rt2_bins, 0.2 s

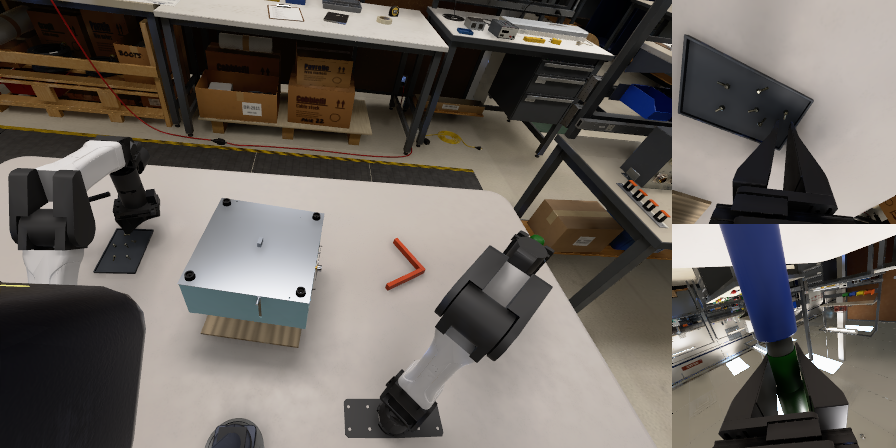R 379 -650 906, 67 -74 -11, 74 67 0, 29. L 509 369 789, 0 0 -100, 95 30 0, 14. Camera -126 -86 1497, 70 -11 -71, -4 -99 12

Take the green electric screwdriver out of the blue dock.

0 129 127 149 125 125 128 190 128 129 121 128 128 134 208
